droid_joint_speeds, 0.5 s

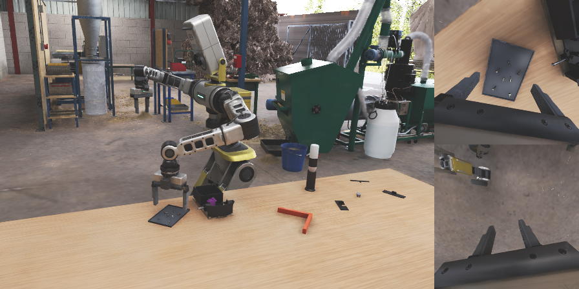R joints 106 70 -88 123 -76 102 -55, 345 -277 262, 0 0 -100, 94 35 0, 50. L joints 62 79 -79 95 -97 74 64, 388 453 50, 0 0 -100, -74 67 0, 110. Torso joints 380. Base. Camera 707 1648 643, -37 -89 -28, -93 38 3

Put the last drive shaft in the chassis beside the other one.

[0.00, 0.00, 0.00, 0.00, 0.00, 0.00, 0.00, 0.55, -0.01, 0.27, 0.09, -0.02, 0.15, 0.07, 0.80, 0.57, 0.000, 0.000, 0.000, 0.000]
